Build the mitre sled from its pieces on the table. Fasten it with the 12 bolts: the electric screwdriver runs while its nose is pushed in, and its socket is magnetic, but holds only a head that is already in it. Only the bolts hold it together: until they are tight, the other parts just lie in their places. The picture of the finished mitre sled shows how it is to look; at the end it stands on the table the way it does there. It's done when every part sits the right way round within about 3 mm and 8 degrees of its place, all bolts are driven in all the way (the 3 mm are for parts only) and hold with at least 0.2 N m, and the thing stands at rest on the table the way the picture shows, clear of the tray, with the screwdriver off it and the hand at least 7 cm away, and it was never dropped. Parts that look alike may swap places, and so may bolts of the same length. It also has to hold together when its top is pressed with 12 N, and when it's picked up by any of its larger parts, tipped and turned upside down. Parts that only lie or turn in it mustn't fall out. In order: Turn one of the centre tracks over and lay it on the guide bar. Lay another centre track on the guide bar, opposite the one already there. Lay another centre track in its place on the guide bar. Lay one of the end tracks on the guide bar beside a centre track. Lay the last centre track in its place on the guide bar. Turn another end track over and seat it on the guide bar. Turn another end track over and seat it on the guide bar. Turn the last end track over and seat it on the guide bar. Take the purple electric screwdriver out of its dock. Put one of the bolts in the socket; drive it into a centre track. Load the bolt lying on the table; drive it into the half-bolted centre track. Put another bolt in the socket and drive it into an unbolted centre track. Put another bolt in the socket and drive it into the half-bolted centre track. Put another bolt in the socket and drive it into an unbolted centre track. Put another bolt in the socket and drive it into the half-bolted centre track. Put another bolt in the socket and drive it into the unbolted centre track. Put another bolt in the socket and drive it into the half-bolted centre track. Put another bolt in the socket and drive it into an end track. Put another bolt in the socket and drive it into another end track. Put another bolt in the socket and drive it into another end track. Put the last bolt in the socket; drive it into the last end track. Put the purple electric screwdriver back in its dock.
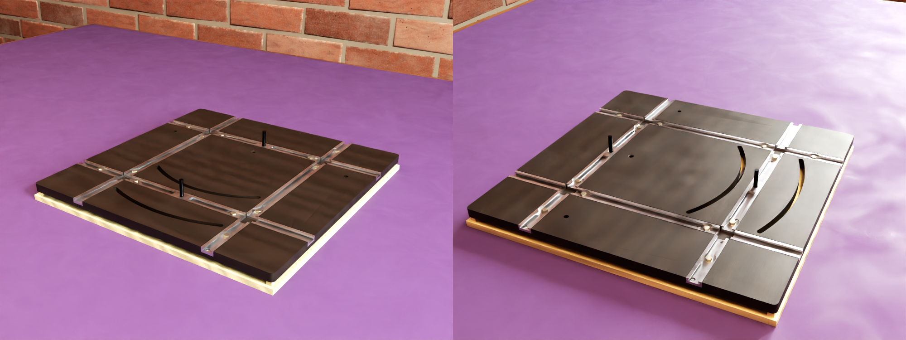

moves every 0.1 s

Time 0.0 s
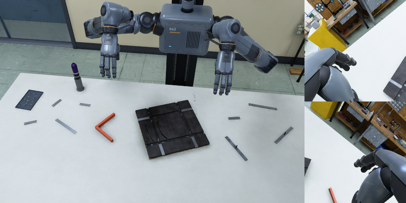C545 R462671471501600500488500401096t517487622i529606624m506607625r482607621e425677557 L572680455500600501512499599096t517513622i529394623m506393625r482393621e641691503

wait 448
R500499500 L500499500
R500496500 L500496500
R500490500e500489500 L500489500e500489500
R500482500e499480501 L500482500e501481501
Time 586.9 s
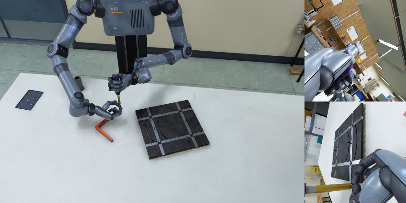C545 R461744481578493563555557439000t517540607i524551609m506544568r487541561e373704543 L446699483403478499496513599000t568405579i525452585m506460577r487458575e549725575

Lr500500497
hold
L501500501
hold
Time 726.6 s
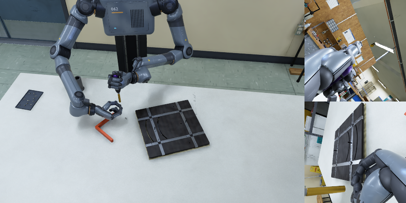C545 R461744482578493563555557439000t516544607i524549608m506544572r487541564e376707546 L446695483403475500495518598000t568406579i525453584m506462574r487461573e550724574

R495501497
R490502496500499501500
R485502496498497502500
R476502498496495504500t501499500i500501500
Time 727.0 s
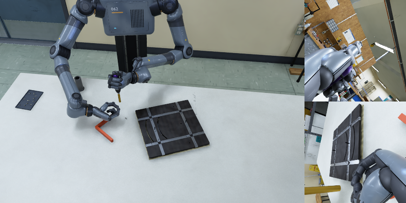C545 R457745480576495564555557439000t516544607i524549608m506544572r487541564e375706544 L446695483403475500495518598000t568406579i525453584m506462574r487461573e550724574

R468503501494493506500t501494500i500505500m500500502r500499502
R462502506492491507500t501490501i501509500m500500503r500499503
R457502511490489508500t501491501i501509500m500500503
R454502514489487508500e480483503
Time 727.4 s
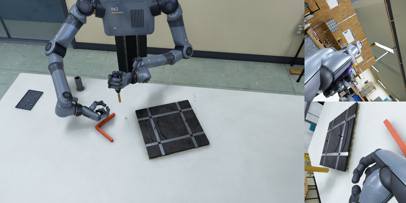C545 R440747483567510573557556440000t517536608i525557608m506544574r487540566e370701545 L446695483403475500495518598000t568406579i525453584m506462574r487461573e550724574

R453502516488486508500i500503501
R454502516488487508500t500499500
R454502516488487507500
R453502516487486506500
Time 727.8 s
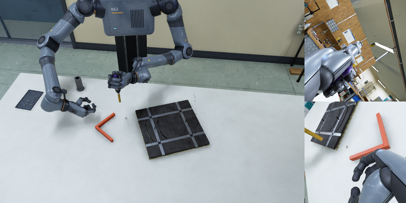C545 R416749491547535581563551442002t517533608i525560609m506544575r487540567e359693550 L446695483403475500495518598000t568406579i525453584m506462574r487461573e549724574

R453502517486486506500
R453502517486487505500
R455501517486487504500
R456501516486487504500
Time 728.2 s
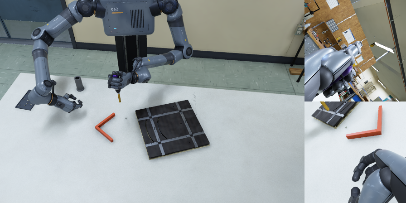C545 R398750498530553579570545444002t517533608i525560609m506544575r487540567e353688556 L446695483403475500495518598000t568406579i525453584m506462574r487461573e550724574

R456501516486487503500e486481516
R454501517486487502500
R454502518486487501500
R454502519486487500500
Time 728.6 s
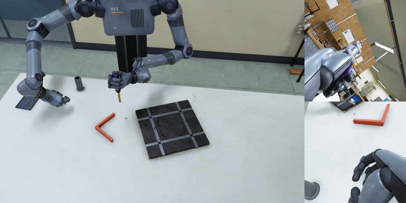C545 R377752505513570570579535450002t517533608i525560609m506544575r487540567e347680565 L446695483403475500495518598000t568406579i525453584m506462574r487461573e550724573

R453502519486487500500
R454503517486487499500
R454504517486487498500
R454504518486487497500
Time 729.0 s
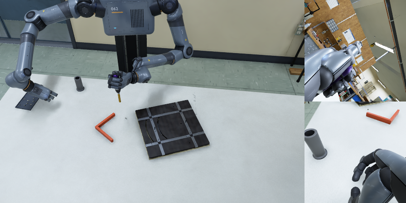C545 R356753512502584554588524460002t517533608i525560609m506544575r487540567e344673574 L446695483403475500495518598000t568406579i525453584m506462574r487461573e550724573

R453504518486487497500e496489513
R453504518486487496500
R454503516487487496500
R459506515489489496500
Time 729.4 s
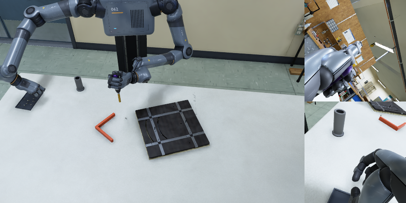C545 R335755519498594534596511474002t517533608i525560609m506544575r487540567e343671579 L446695483403475500495518598000t568406579i525453584m506462574r487461573e549724574

R467511513491491496500
R477512509494493497500
R485512506496496498500
R493510503
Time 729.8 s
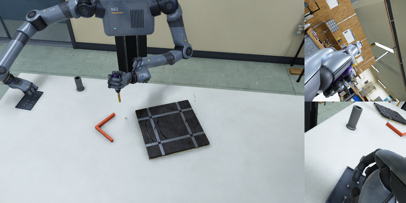C545 R324760523501597524598503483002t517533608i525560609m506544575r487540567e344677578 L446695483403475500495518598000t568406579i525453584m506462574r487461573e549724574

R498507501
R500504500500499501500
hold
hold
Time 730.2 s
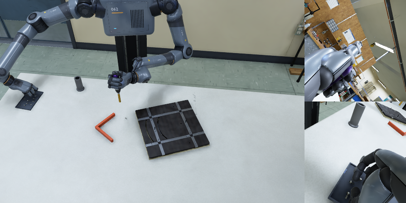C545 R323763523500597524599504484002t517533608i525560609m506544575r487540567e345678577 L446695483403475500495518598000t568406579i525453584m506462574r487461573e549724574

hold
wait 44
R501500501
R502501501
R504501500500499500500
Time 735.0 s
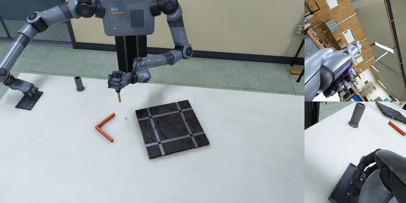C545 R324763524500597524599504484002t517533608i525560609m506544575r487540567e345678577 L446695483403475500495518598000t568406579i525453584m506462574r487461573e549724574

R505502500500498500500
R505502500500498500500
R504502500500498500500
R504503500
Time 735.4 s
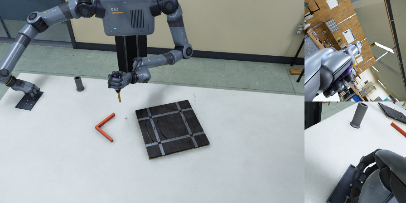C545 R326764524499597524599504487002t517533608i525560609m506544575r487540567e345678577 L446695483403475500495518598000t568406579i525453584m506462574r487461573e549724574

R503503500500499500500
R502504501
R501504501
R500505500
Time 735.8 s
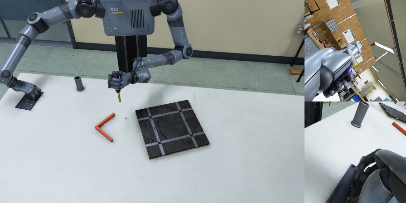C545 R326766524499597524599504487002t517533608i525560609m506544575r487540567e345679577 L446695483403475500495518598000t568406579i525453584m506462574r487461573e549724574

R500505500
R500504500
R500500500
hold
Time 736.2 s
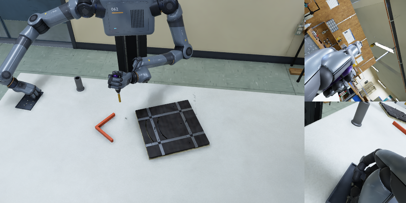C545 R326767524499597524599504488002t517533607i525560609m506544575r487540567e345680577 L446695483403475500495518598000t568406579i525453584m506462574r487461573e549724574

hold
hold
hold
Rt500499500
Rt500501500i500498500
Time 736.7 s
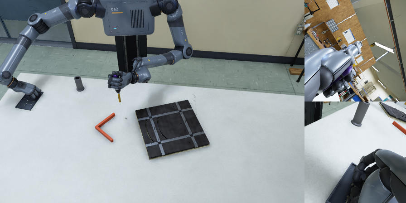C545 R326767523499597524599504488002t517533607i525560609m506544575r487540567e345680577 L446695483403475500495518598000t568406579i525453584m506462574r487461573e549724574

Rt500505500i500495500
hold
Ri500495500
Rt500503500i500495500
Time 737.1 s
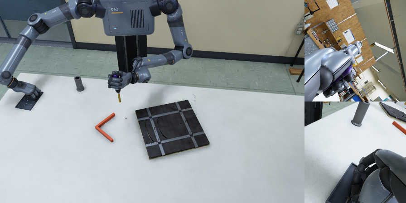C545 R326767523499597524599504488000t517538607i525555609m506544575r487540567e345680577 L446695483403475500495518598000t568406579i525453584m506462574r487461573e549724574

Rt500503500i500495500
Rt500503500
Rt500501500i500499499
Rt500501499i500498498m500500499r500500499
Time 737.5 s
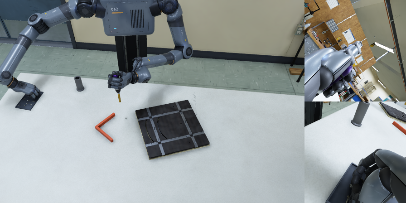C545 R326767523499597524599504488000t517539608i524551610m506544575r487540567e345680577 L446695483403475500495518598000t568406579i525453584m506462574r487461573e549724574

Rt501502498i500496497m500500497r500500498
Rr500500497
Rt501503499m500500497r500500497
Rm500500497r500500497
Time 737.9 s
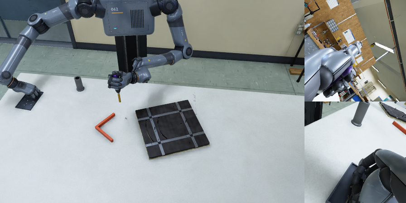C545 R326767523499597524599504488000t517539607i524551609m506544572r487540564e345680577 L446695483403475500495518598000t568406579i525453584m506462574r487461573e549724574

Rm500500497
Rm500500497r500501498
hold
hold
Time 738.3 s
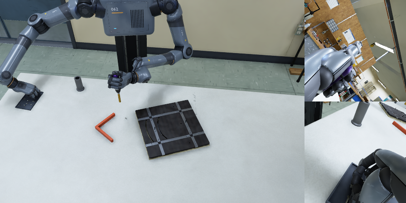C545 R326767523499597524599504488000t517540607i524551609m506544568r487541561e345680577 L446695483403475500495518598000t568406579i525453584m506462574r487461573e549724574

Rr500501499
hold
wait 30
R500499500
R500497500
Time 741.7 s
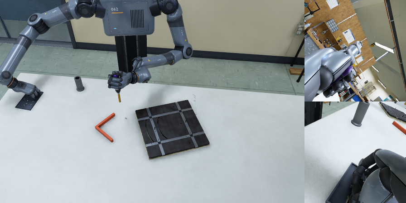C545 R326766523499597524599504488000t517540607i524551609m506544568r487542560e345680577 L446695483403475500495518598000t568406579i525453584m506462574r487461573e549724574

R500495500
R502492501500500499500 L500499500
R504489501501502498500 L500498500
R509487500502506497500
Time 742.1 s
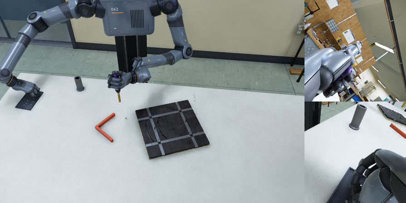C545 R328763523501597525599502485000t517540607i524551609m506544568r487542560e345678578 L446695483403475500495518598000t568406579i525453584m506462574r487461573e549724574

R517487499503510495500
R527489498504514492500 L500498500
R534490497505518490500 L500497500
R539491498505522487500 L500497501
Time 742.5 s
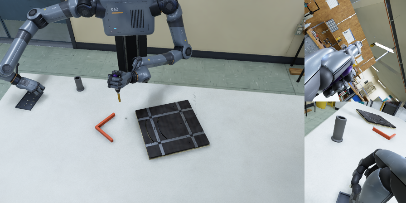C545 R341758522520594528592492462000t517540607i524551609m506544568r487542560e344676583 L446694483403475500495518598000t568406579i525453584m506462574r487461573e549725574

R542493499505524485500t501503498e499496522 L500498501
R542495498504524485500 L500498501
R542494496502524485500 L500498500
R542494495503523486500 L500497500
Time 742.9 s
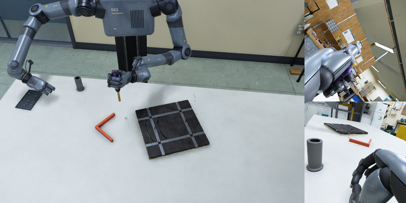C545 R361755520549585521570477432000t517540607i524551609m506544568r487542560e344675594 L446693483403475500495518598000t568406579i525453584m506462574r487461573e548726575

R542494494504521487500e508509528 L500497501
R542493491506519488500
R541492488508516489500e507510516 L501499501
R540493484510514490500 L501498501
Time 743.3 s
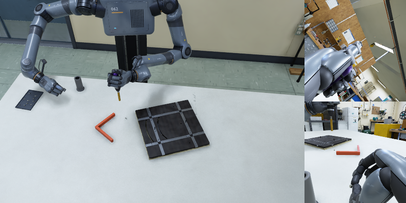C545 R380751516567573514545476414000t517540607i524551609m506544568r487542560e347678603 L446693483403475500495518598000t568406579i525453584m506462574r487461573e548725575

R539494481511512490500 L500497502
R537494482511511490500 L500497503
R536494483511511489500 L500498504
R537494484510511488500e504513497 L500498504
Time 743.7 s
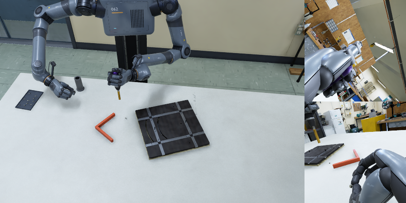C545 R396748507580558514526486404000t517540607i524551609m506544568r487542560e347680600 L446692485403475500495518598000t568406579i525453584m506462574r487461573e547726577

R537494484509511488500e506517499 L500498503
R538494484509510487500 L501498503
R538494484508510487500
R535495484508508489500
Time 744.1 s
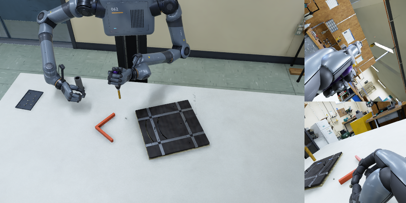C545 R413745500592539507510496401000t517540607i524551609m506544568r487542560e349687598 L446691486403475500495518598000t568406579i525453584m506462574r487461573e546726578

R533496485509505491500
R529497486510501493500 L500500501
R526499486510497495500
R524501487511493497500 L500501499
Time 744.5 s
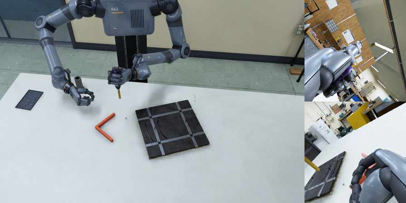C545 R426744494595528514511511401000t517540607i524551609m506544568r487542560e349690588 L446691486403475499495518598000t568406579i525453584m506462574r487461573e546726578

R522502487512491498500i500497499e499497460 L500502498
R522502487513490498500 L500502498
R522501487513490499500 L500502497
R523502488513490499500 L500502497
